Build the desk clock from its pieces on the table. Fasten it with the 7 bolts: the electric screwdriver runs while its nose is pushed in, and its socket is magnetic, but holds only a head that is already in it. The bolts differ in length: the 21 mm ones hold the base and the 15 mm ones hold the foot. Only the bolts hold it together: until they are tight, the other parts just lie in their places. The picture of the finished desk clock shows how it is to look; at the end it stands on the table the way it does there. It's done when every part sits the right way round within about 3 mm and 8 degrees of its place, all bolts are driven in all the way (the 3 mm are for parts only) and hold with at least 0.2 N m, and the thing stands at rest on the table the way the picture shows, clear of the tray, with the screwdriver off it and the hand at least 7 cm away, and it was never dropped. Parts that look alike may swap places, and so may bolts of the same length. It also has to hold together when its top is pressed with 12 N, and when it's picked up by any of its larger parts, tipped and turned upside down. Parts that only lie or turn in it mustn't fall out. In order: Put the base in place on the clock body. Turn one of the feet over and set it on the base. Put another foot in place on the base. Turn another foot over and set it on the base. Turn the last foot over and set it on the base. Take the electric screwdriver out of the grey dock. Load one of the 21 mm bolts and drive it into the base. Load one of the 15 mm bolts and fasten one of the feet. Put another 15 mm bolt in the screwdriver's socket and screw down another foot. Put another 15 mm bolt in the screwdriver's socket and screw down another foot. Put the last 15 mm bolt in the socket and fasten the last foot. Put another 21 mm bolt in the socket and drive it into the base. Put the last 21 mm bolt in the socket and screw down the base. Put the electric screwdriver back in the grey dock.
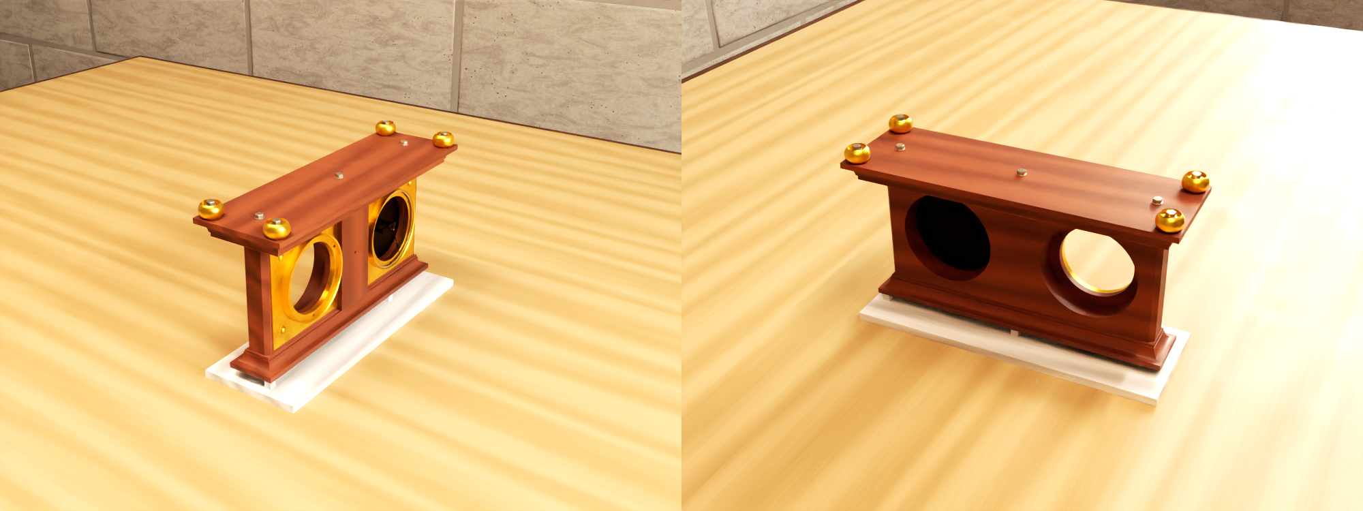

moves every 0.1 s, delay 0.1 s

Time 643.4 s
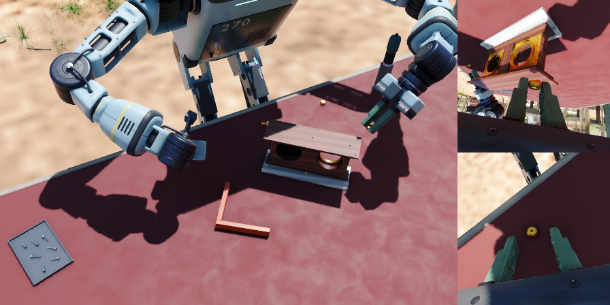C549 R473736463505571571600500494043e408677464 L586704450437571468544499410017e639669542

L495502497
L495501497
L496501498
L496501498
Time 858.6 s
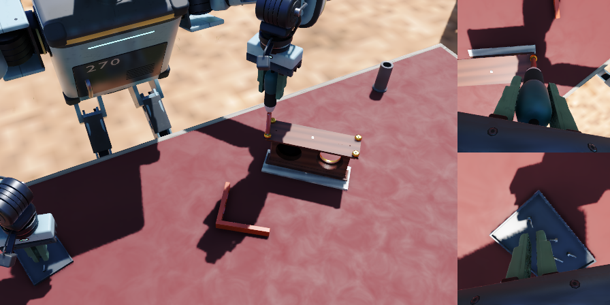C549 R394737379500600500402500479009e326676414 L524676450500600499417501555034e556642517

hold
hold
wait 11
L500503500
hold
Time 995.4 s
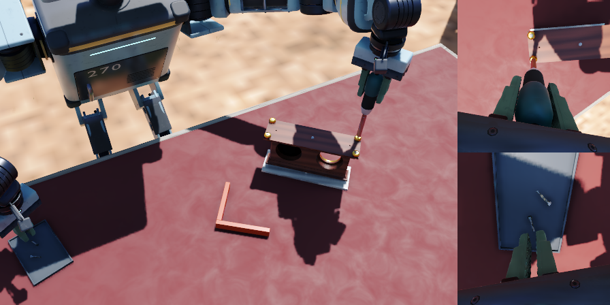C549 R382737393500600501445501416009e311682424 L581677448499600498417501555035e557650516

L500502498
L501502498
L501502498
L502502499
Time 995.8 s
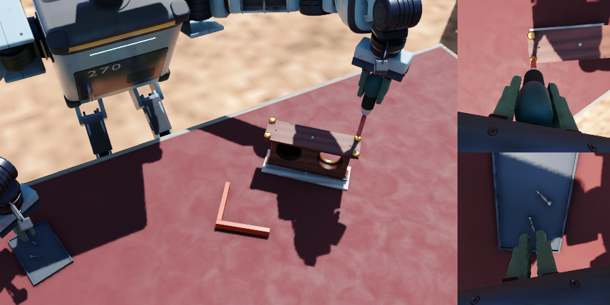C549 R382737393500600501445501416009e311682424 L581677447499600499417500555035e557650515

L502501500
L502501501
hold
L501502502
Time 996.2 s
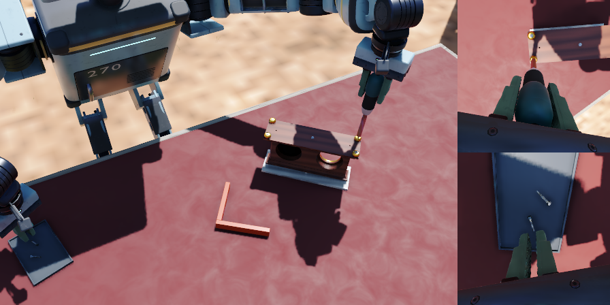C549 R382737393500600501445501416009e311682424 L581677447498600498417500555035e556650515

L500502501
L499502499
hold
hold
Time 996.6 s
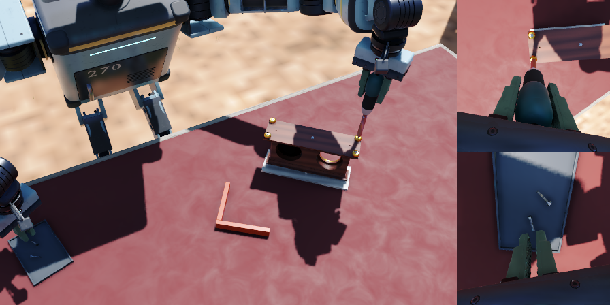C549 R382737393500600501445501416009e311682424 L581677447499600498417500555035e557650515

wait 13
L500501501
hold
L500502502
hold
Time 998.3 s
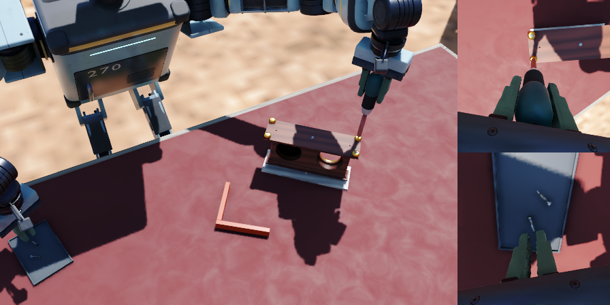C549 R382737393500600501445501416009e311682424 L581677448499600498417501555035e557650516

L499501501
L498501499
hold
L500502498
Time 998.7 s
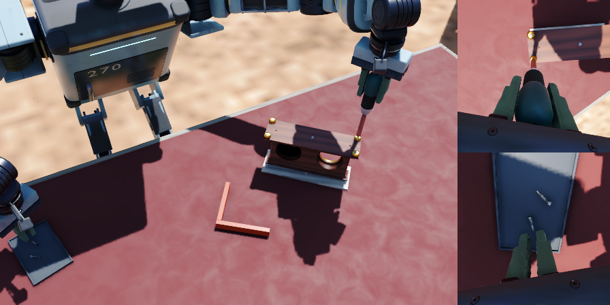C549 R382737393500600501445501416009e311682424 L581677448499600498417501555035e557651516

L501502498
L502502498
L503502499
hold
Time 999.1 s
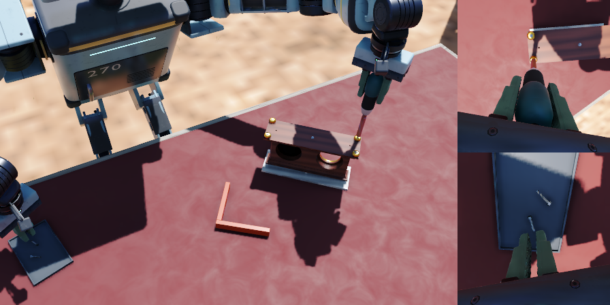C549 R382737393500600501445501416009e311682424 L581677447499600499417500555035e556650515

L502502501
L501502502
L500502502
L500502500
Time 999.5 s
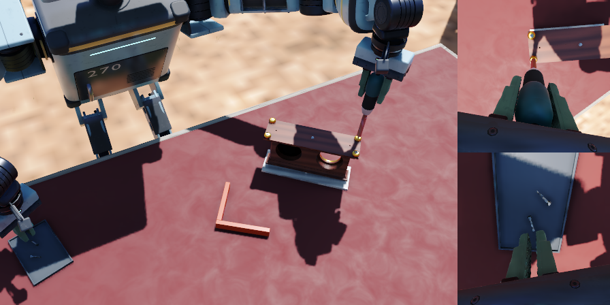C549 R382737393500600501445501416009e311682424 L581677447499600497417500555035e557651515

hold
hold
L500502500
hold
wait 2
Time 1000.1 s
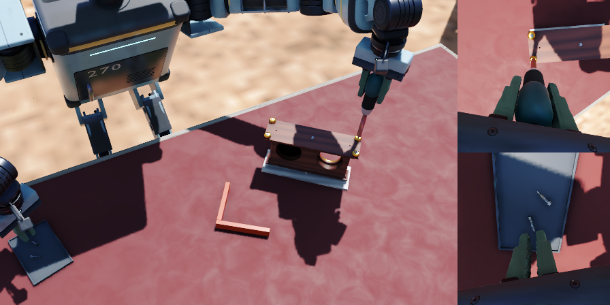C549 R382737393500600501445501416009e311682424 L581677447499600498417500555035e557651515

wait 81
L500501500
L500500500
L500500500
L500500501
hold
L501500502
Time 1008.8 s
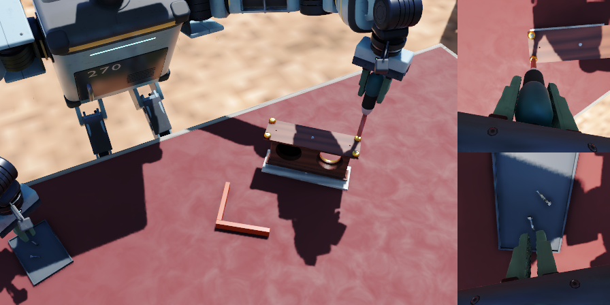C549 R382737393500600501445501416009e311682424 L581677447499600498417500555035e557650515

hold
hold
hold
hold
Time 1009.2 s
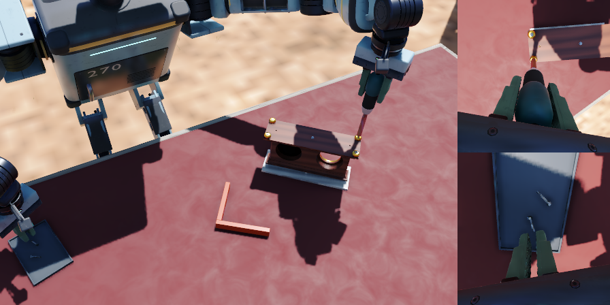C549 R382737393500600501445501416009e311682424 L581677448499600498417500555035e557651516

hold
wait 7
L500499501
hold
hold
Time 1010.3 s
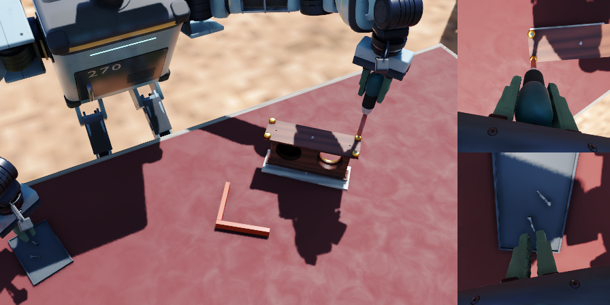C549 R382737393500600501445501416009e311682424 L581677448499600498417500555035e557651516

hold
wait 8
L500499500501500500500
hold
hold
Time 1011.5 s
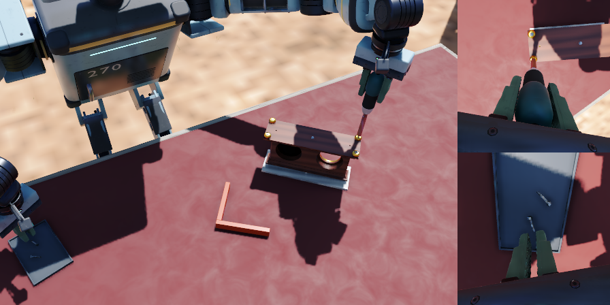C549 R382737393500600501445501416009e311682424 L581677448499600498417500555035e557651516

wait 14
L500500500
hold
L501500501
L502500501
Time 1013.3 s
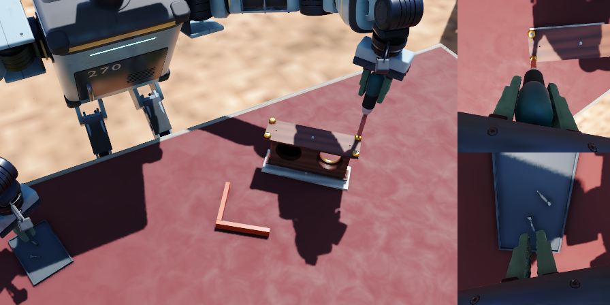C549 R382737393500600501445501416009e311682424 L581677448499600498417500555035e557651515

hold
L500500502
L499500502
L499500501
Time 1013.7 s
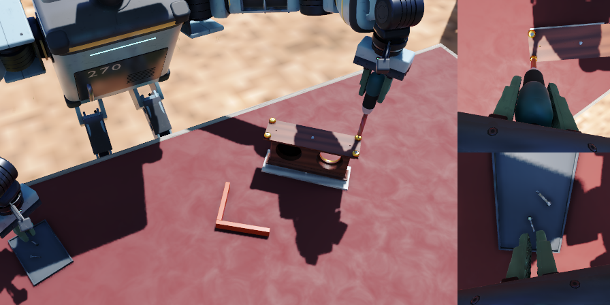C549 R382737393500600501445501416009e311682424 L582677448499600498417500555035e557651516

L499500500
L499500500
L499500499
L500500499
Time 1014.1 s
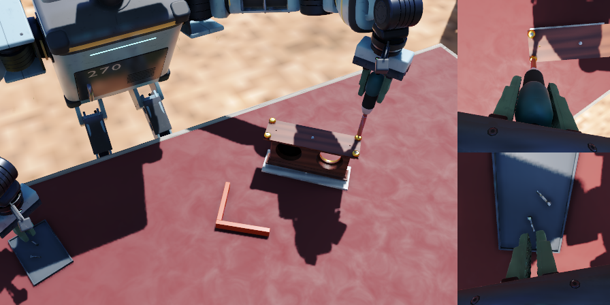C549 R382737393500600501445501416009e311682424 L581677448499600498417500555035e557651516

hold
L501500500
L502500500
L502500501
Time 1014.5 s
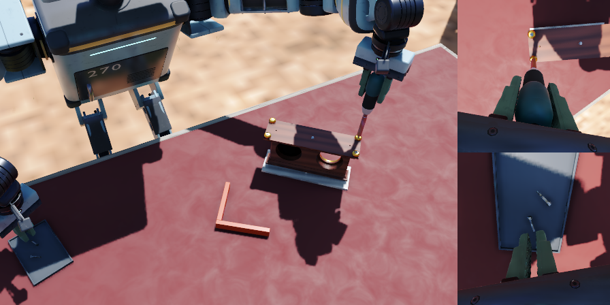C549 R382737393500600501445501416009e311682424 L582677448498600499417500555035e557651515

hold
L500500501
hold
hold
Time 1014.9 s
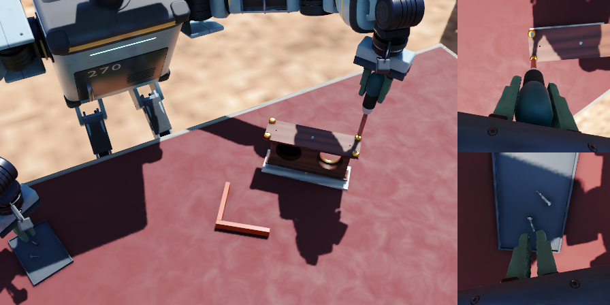C549 R382737393500600501445501416009e311682424 L582677448498600498417500555035e557651515

L500500500
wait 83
L500501501
L500502500
L500504500
L500505500
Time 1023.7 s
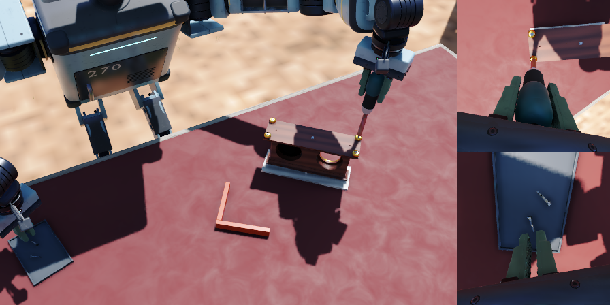C549 R382737393500600501445501416009e311682424 L582677448499600498417500555035e557651515

hold
L501505501
hold
L501505500
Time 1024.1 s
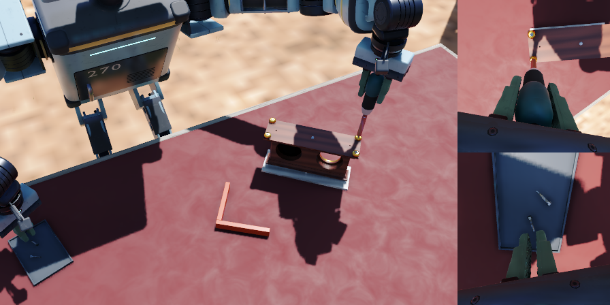C549 R382737393500600501445501416009e311682424 L581677448499600498417500555035e557651516

hold
L501505500
L501506500
hold
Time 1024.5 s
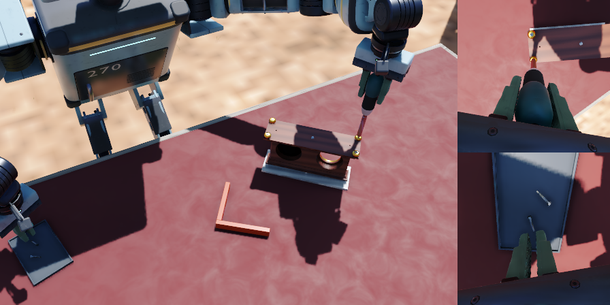C549 R382737393500600501445501416009e311682424 L581678448499600498417500555035e557651516

hold
hold
L501506501
hold
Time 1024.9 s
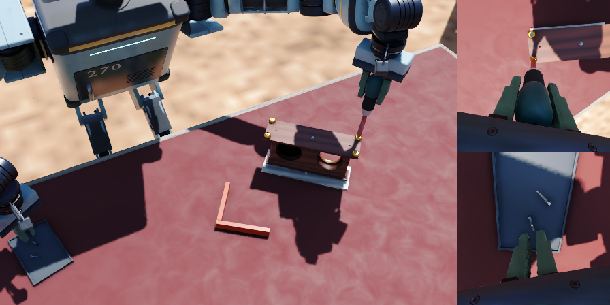C549 R382737393500600501445501416009e311682424 L581678448499600498417500555035e557651516

hold
L501505500
hold
hold
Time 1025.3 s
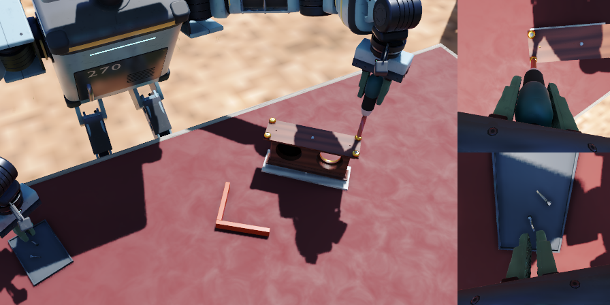C549 R382737393500600501445501416009e311682424 L581678448499600498417500555035e557652516

hold
hold
hold
Le502523493
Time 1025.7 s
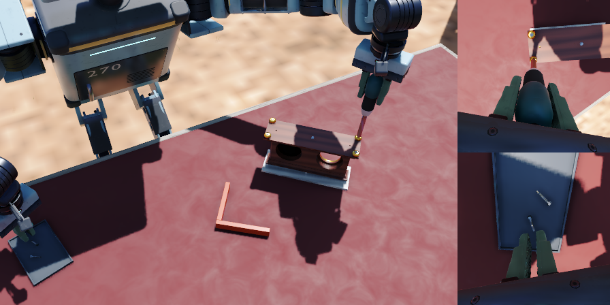C549 R382737393500600501445501416009e311682424 L581678448499600498417500555035e557652516

L501506500e502523493
hold
hold
L501505501
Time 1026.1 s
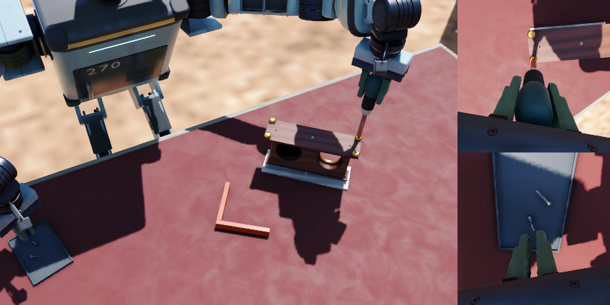C549 R382737393500600501445501417009e312680425 L581678448499600498417500556035e557656514

L501504500
L501505500
hold
L501506500
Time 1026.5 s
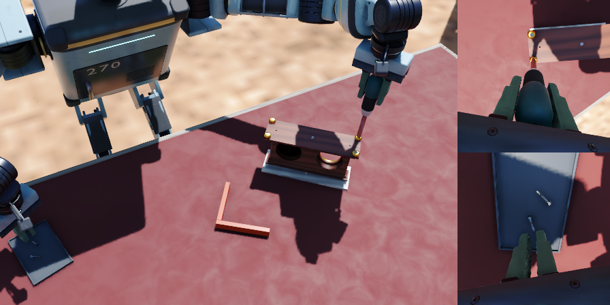C549 R382737393500600501445501416009e312681424 L581678448499600498417500555035e557657514

hold
R501501499
R503503498
R504504498
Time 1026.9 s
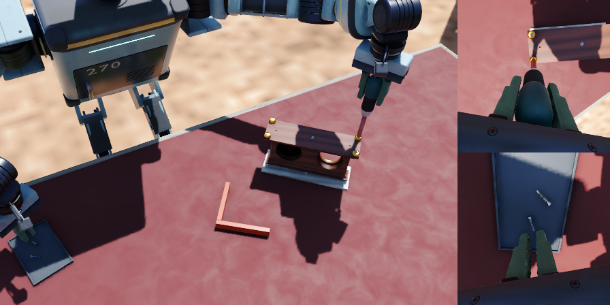C549 R382737393500600501445501416009e312681424 L581679448499600498417500555035e557657514

R504504498 L501506500
R503504498
R503505498
R503505498
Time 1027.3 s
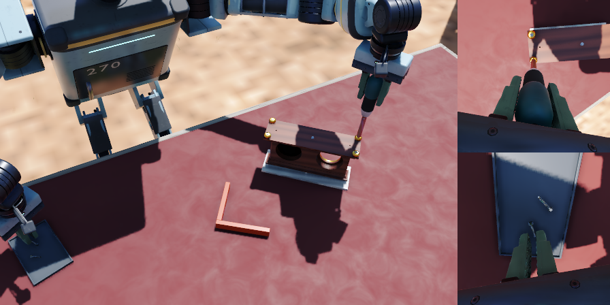C549 R383739392500600501445501416009e313682423 L581679448499600498417500555035e557657514

R502505499
R501505500
R501504500 L501506500
R501503499
